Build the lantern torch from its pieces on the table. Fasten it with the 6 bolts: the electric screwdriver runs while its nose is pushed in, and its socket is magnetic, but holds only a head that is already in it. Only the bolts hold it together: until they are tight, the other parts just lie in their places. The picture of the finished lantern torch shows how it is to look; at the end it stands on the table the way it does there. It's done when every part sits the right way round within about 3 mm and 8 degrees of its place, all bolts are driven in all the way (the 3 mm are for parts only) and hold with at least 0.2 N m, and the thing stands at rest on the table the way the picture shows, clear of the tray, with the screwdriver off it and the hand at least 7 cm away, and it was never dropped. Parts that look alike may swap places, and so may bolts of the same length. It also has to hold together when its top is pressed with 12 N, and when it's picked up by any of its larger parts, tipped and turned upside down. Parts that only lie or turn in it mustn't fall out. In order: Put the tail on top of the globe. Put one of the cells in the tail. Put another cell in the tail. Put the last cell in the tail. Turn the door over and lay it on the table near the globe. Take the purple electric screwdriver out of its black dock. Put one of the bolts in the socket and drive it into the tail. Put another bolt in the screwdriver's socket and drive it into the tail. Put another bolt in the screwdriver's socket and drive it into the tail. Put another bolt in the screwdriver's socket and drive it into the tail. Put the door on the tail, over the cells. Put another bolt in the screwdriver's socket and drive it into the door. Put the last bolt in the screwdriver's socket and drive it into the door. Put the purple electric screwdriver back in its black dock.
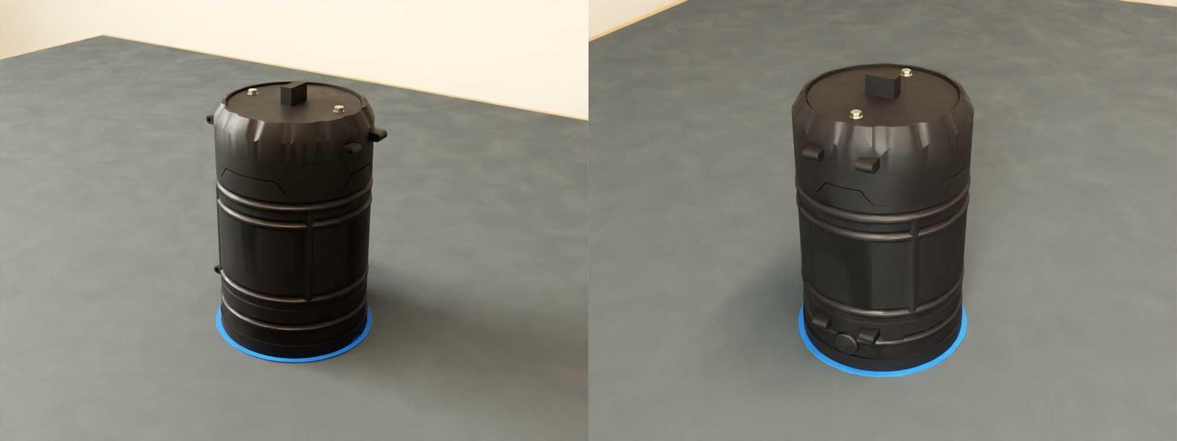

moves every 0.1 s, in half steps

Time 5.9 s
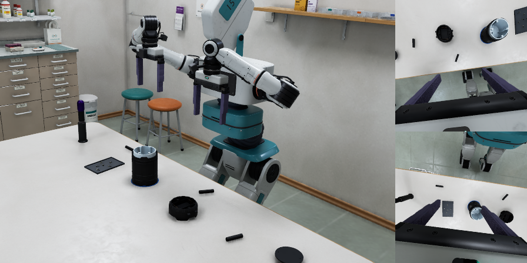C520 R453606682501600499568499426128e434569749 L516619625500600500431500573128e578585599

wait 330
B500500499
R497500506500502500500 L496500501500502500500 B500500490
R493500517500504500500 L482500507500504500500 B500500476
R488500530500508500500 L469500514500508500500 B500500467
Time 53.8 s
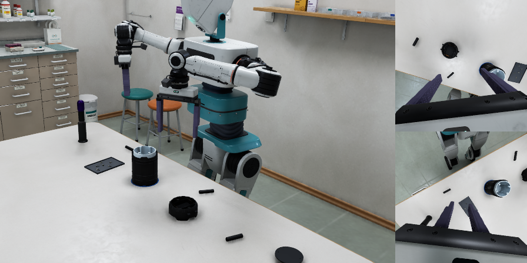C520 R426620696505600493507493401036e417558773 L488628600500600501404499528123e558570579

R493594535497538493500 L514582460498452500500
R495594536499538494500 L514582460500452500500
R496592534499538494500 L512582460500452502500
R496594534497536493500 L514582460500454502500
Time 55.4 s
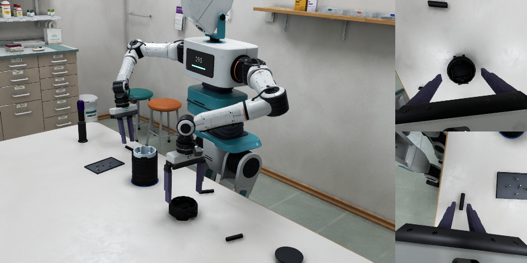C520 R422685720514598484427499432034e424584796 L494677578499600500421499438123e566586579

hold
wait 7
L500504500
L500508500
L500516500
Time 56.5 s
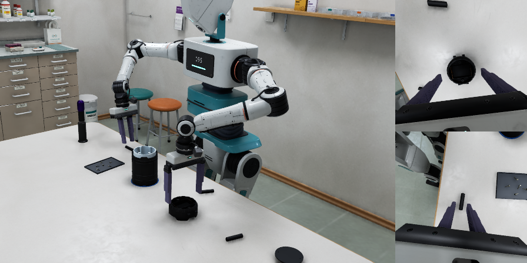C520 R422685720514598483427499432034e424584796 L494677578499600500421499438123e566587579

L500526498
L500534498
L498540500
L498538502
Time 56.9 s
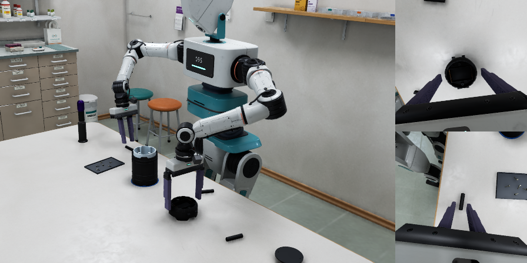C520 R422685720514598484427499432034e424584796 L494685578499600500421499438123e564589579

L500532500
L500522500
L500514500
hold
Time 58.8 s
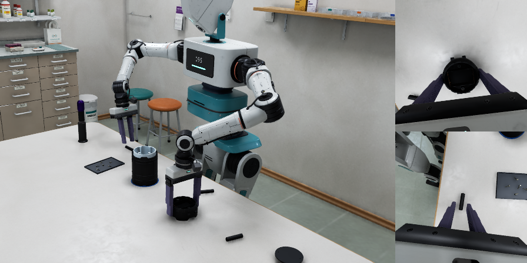C520 R422685720514598484427499432034e424584796 L494690578499600500421499438104e563592579

L500494500
L500484502
L497472506500502500500
L492460511500506500500
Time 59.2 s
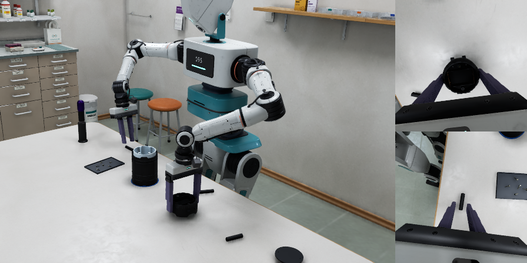C520 R422685720514598484427499432034e424584796 L494686579499600500421499439104e564590579

L484446521500510500500
L476438530500512500500
L466432540500514500500e476476497
L460432549500516500500
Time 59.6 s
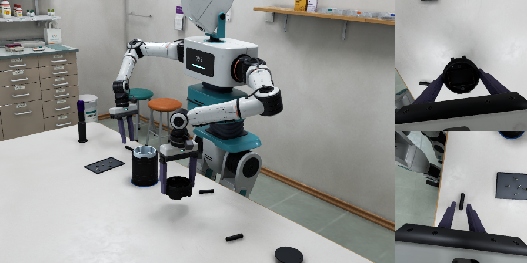C520 R422684720514598483427499432034e424584796 L487671586498600500415499448104e562586579

L457434553500518500500
L454438556500518500500
L450438558500518500500
L450442558500518500500
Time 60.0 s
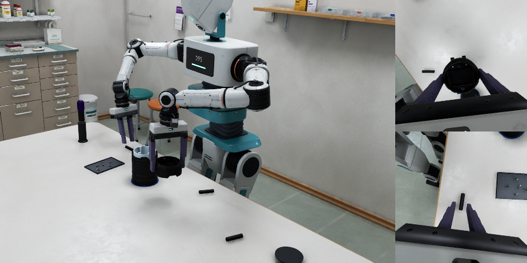C520 R422685720514598484427499432034e424583796 L477658599499600499408498460104e551582579

L450446560502518500500e437476508
L447450563502518500500
L447454565500520500500
L447462565500522500500
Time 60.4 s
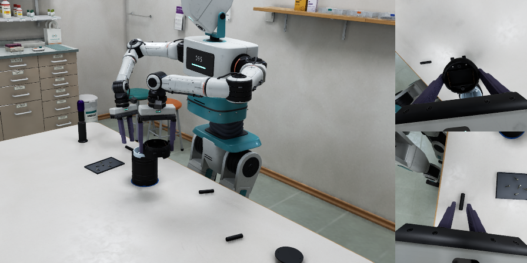C520 R422685720514598484427499432034e424584796 L466647613499600500403499474104e537577582

L449474563500522500500
L454486560500520500500
L460498551500518502500
L468504539502514502500
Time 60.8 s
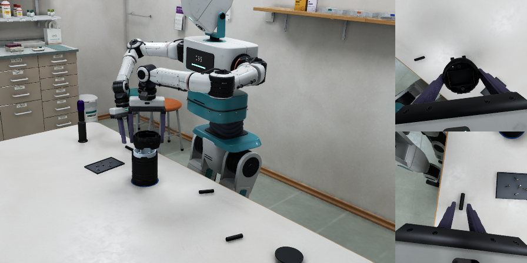C520 R422685720514598484427499432034e424583796 L456645626499600500401499489104e523576587

L479508524502510502500
L487508514500506502500
L495506507
hold
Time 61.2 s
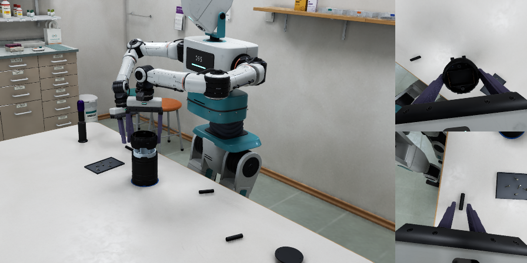C520 R422685720514598484427499432034e424583796 L454646629498600500400498493104e519577589

hold
hold
L500498500
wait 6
R500502500 L500502502
R500506500 L499504506
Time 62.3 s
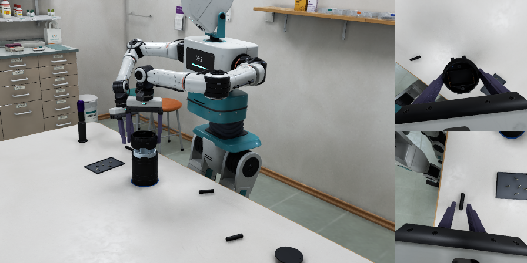C520 R422685720514598483427499432034e424584796 L454646629498600500400498493104e519577590

R498514498 L499510514
R498522498 L499514524
R498524500 L498518530
R500522502 L498518532
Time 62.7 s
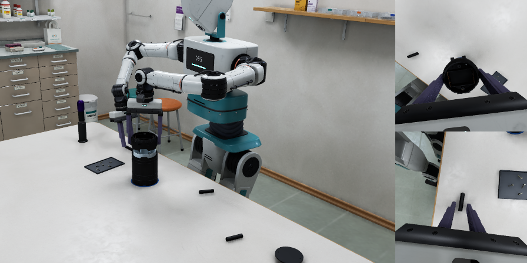C520 R422690719514598484427499432034e423585794 L453650634498600500400498493104e516579591

R500518500 L498518530
R500512500 L499518524
L499518516e491502506
L498518508
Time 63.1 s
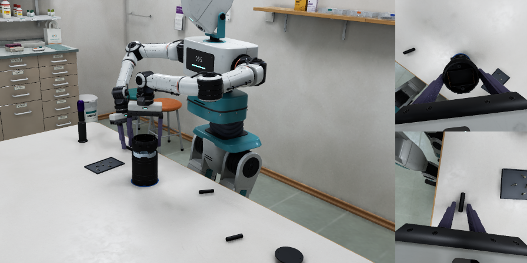C520 R422692720514598484427499432034e423586793 L453654639498600500400498493104e513580593

L500516502
R500500498 L500514498
L500514498
L500514500
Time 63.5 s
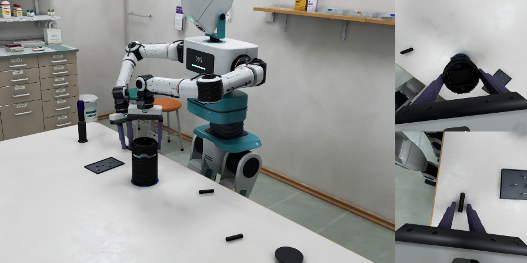C520 R422692719514598483427499432034e423587793 L453657639498600500400498493104e513582593

L500512500
L500510500
L500508500
L500506500
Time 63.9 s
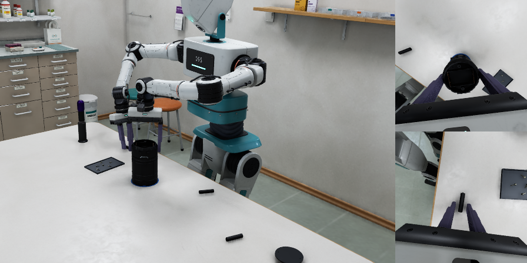C520 R422692719514598484427499432034e423587793 L453660639498600500400498493104e513583593

hold
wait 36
R500500500500500500466 L500502502500500500516
hold
hold
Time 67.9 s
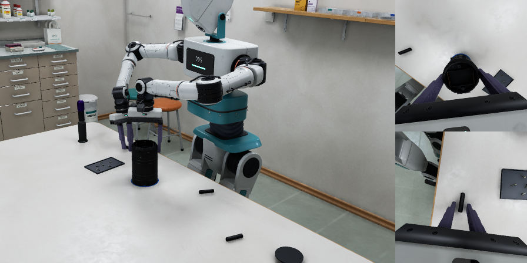C520 R422692719514598484427499432034e423587793 L453660639498600500400498493107e513583594

hold
hold
hold
hold
R500494500 L500496498
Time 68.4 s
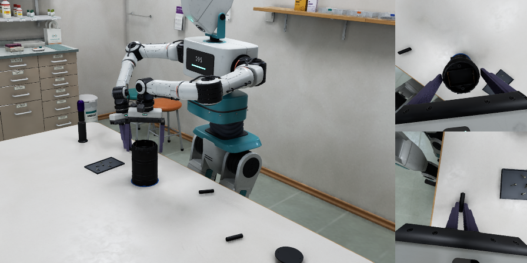C520 R422692719514598484427499432013e423587793 L453660639498600500400498493120e513583594

R500486500500502500500 L500492498
R501476494502508500500 L500482500
R505468485504516499500 L500474500500500500495
R509456473507528497500 L500464500
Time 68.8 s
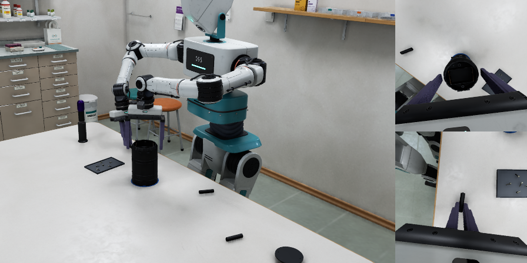C520 R422687718513598484422500437013e423585794 L453656639498600500400498493120e513582593

R513446462507538497500 L502456498500502498472
R520442449509546496500e480480466 L505448497500506498500
R524440437511552496500 L509440496500510498473
R528440428511554496500 L522440492503518496500
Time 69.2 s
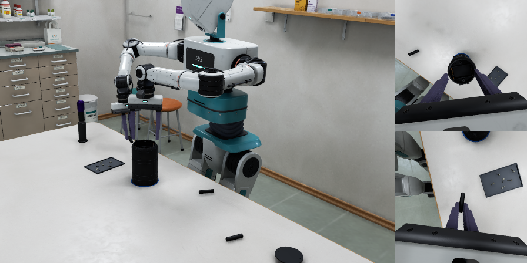C520 R426674707510599487406505467013e419581786 L454645639499600500400499497072e514576593

R531440424509554496500 L535446486503528496483
R531440423509552498500 L553458480503538494500
R531442423509552498500e480470413 L568474476503544493486
R532444421509552498500 L577494472503548493500
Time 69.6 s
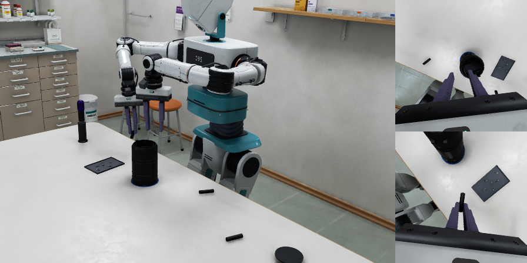C520 R433661690508599490401508508013e413576768 L466635634503600502403502525040e523572587

R534446419507552497500 L584514467504550491494
R534450419506552499500 L584534467506548491500
R532452419506552499500 L579544469505546493500
R532454419506554499500e515466403 L575552470505544493500
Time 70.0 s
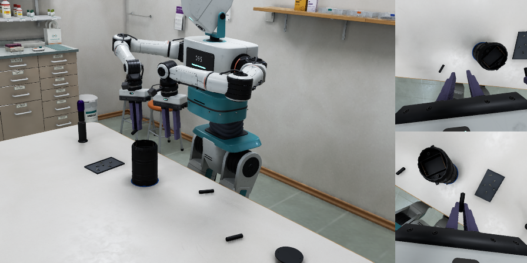C520 R441649672505600494412508547013e413571747 L484642627509600503419505559034e539576581

R532456419506556501500 L573558471507540493500
R533464415506558501500 L570564473507538493500
R535472413506560501500 L566568474507538495500
R532484417506562501500 L559572477507536495500
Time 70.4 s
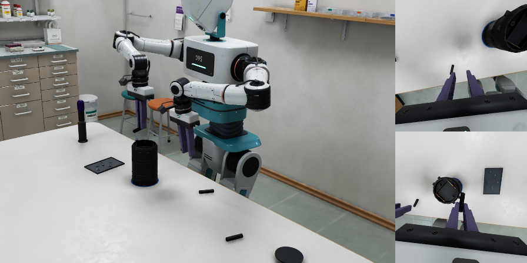C520 R449641654503600498441503581013e420564725 L500656620515599505441505581034e554583579

R531498423504562503500 L555578480507534495500
R527512434504556503500 L546580482505532497500
R520522447504548503500 L538580485505528497500
R513526464502538502500 L529572489505524497500
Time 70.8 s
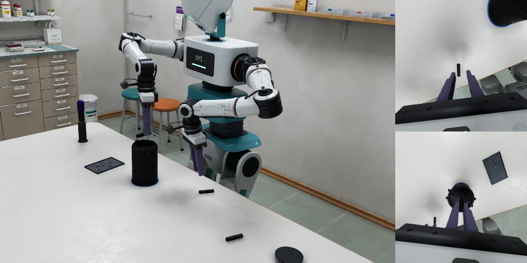C520 R455643639501600502481499598013e429565708 L511674616519598505463502593034e562589579

R506524479500526502500 L520560492504518499500
R502514492500512502500 L511542496502512500500
R500504498 L504526499502508500500
L502514498
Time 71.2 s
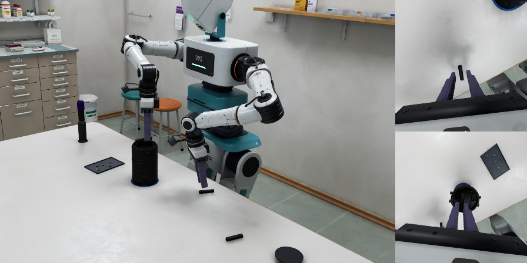C520 R456646636500600502493498600013e432566705 L514684615521598506474500596034e562592580

R500500500500500500500
hold
hold
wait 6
R500502500 L500502500
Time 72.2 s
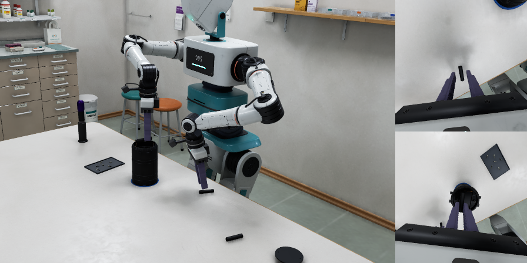C520 R456646636500600502493498600013e432566705 L514684615521598506474500596034e563593580

R500506500 L500508500
R500512500 L500514500
R498518500 L500520500
R498518500 L500522500
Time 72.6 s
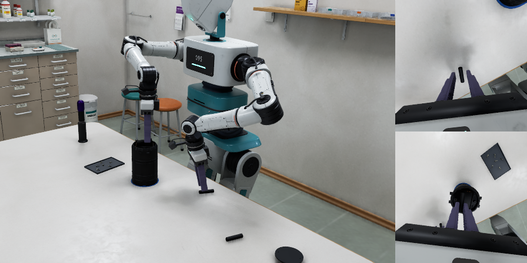C520 R456648636500600502493498600013e432568705 L514687615521598506474500596034e562594580

R500516500 L500522500
R500514502 L502518500
R498512502 L502512500
R498510500
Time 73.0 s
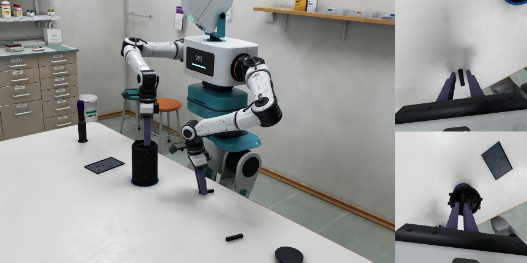C520 R456652636500600502493498600013e431569704 L514691615521598506474500596034e561596580

R498508500
R498504500 L500500500
R498502500
hold
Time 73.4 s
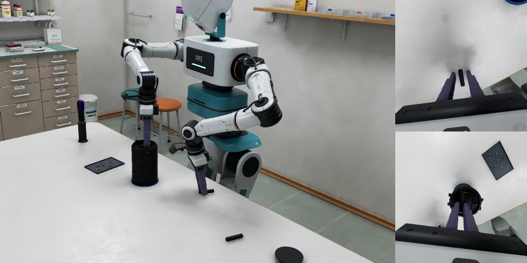C520 R456653636500600502493498600013e431570704 L514691615521598506474500596034e561596580

hold
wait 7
R500500500500500500515 L500500500500500500466
R500500500500500500504
hold
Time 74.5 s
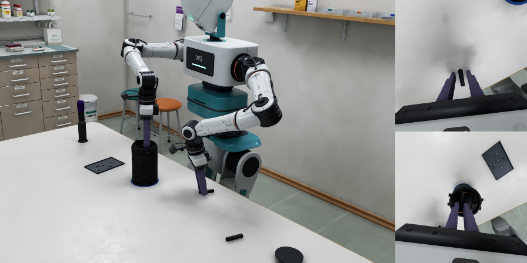C520 R456653636500600502493498600025e431570704 L514691615521598506474500596034e561596580

hold
R500500500
hold
hold
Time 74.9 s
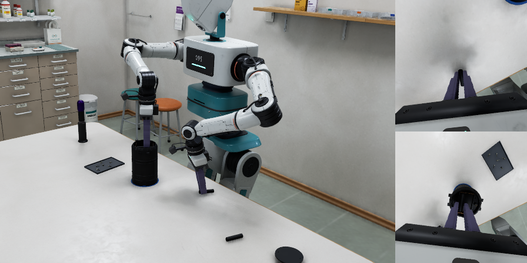C520 R455653636500600502493498600017e431570704 L514691615521598506474500596013e561596580

R500496500 L500496500
R500490500 L498488500
R500482500 L494474501
R498474502 L489462504500502500500
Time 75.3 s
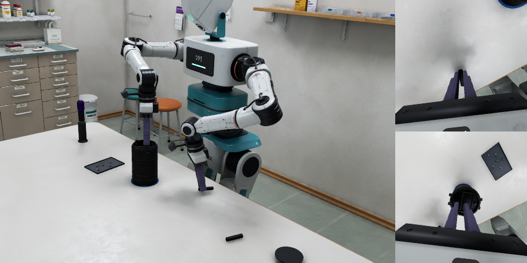C520 R455650636500600502493498600017e431569705 L513687615520598506474500597013e561594580

R492468511 L478448508500504502500
R486466522 L468436510499504504500
R475470536 L456430516499504504500
R466474550 L446428518499504504500
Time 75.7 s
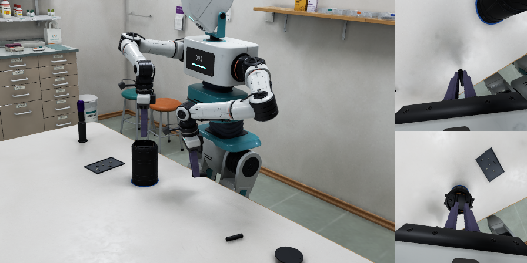C520 R451643642500600501493498600017e428565710 L505673618517598504477500597013e558591579

R455480565 L437430522501506504500
R449488574 L430432525501506506500
R444494579 L428434527499504506500e434472506
R443498583 L426436526499504506500
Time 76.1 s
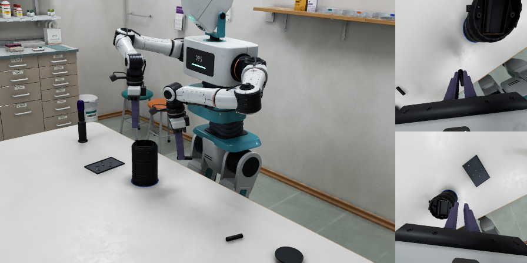C520 R439640659499600501493499600017e419562727 L489657623513599503481499598013e545586580

R443502583 L424440524499506506500
R441502582 L422444524499506506500
R444504581 L420448525498506508500
R446506577 L419452527498506508500
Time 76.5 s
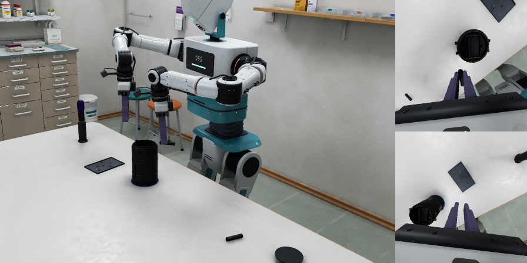C520 R427641677500600501493499600017e414563747 L471645629509600502486499599013e529580584

R455508567e497502569 L417460527498506508500
R465508552 L415470528498506508500
R477506534 L420488525498506508500
R484504521 L428506523498506508500
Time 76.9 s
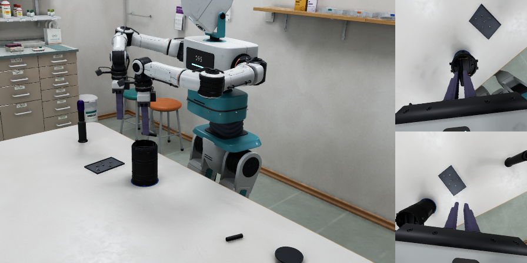C520 R420643687500600501493499600017e414564760 L453640635504600501490500600013e514577593

R492502511 L442518515498504508500
L455524512498504508500
L472524507
L487520504
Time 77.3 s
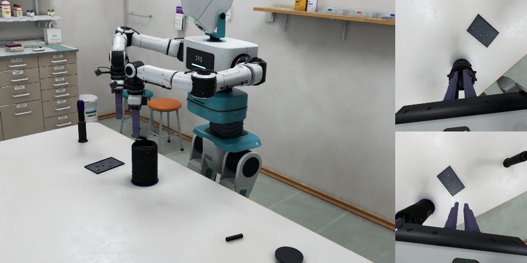C520 R419643688500600502493498600017e414564762 L445645637501600500493500600013e508579598

R500500500 L494514501500502502500
hold
hold
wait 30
L502500500
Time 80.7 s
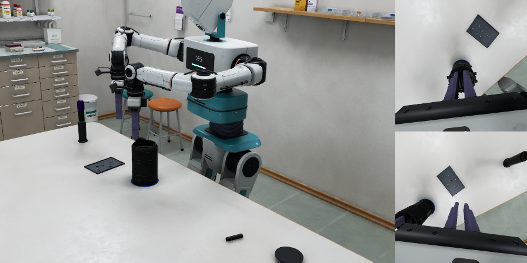C520 R419643688500600502493498600017e414564762 L444646637500600500493500600013e508580598

L506500503
L511502506
L518506512
L522510514
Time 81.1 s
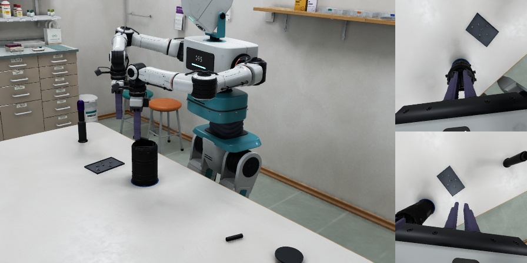C520 R419643688500600502493498600017e414564762 L447647639500600500493500600013e509580597

L520510512
L515512509
L507514503
L502516500
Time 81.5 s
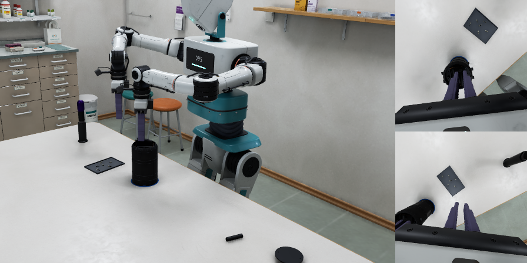C520 R419643688500600502493498600017e414564762 L450649641500600500493500600013e510582596

L500514500
L500512500
L502510500
L502508500
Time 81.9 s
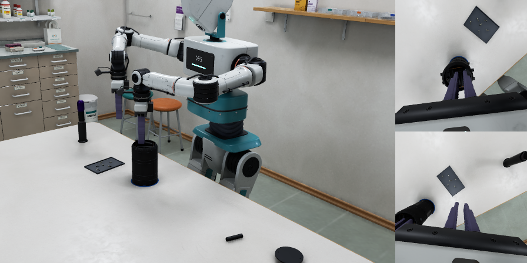C520 R419643688500600502493498600017e414564762 L450652641500600500493500600013e510583596

L502504498
hold
hold
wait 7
L502500500500500500514
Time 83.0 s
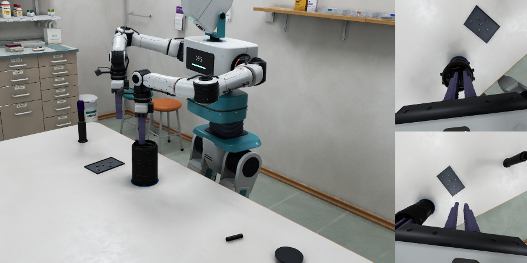C520 R419643688500600502493498600017e414564761 L451653641500600500493500600013e510584596

L502500500500500500504
L500500500
hold
hold
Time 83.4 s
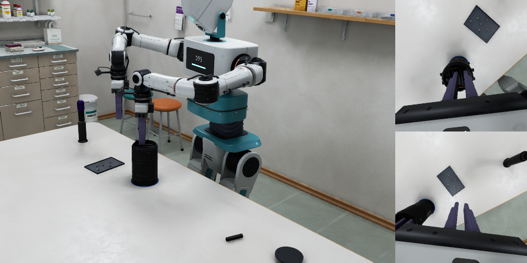C520 R419643688500600502493498600017e414564761 L451653641500600500493500600017e510584596

L500496500
L500490500
L500482500500498500500
L500474498500496500505
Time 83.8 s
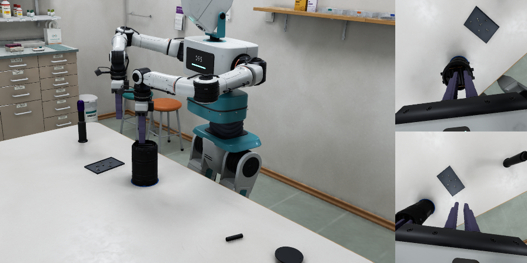C520 R419643688500600502493498600017e414564761 L451650641500600500493500600017e510582596

L508468491500490500500
L515468485500478502507
L523474474500462502500
L534482462502450502509
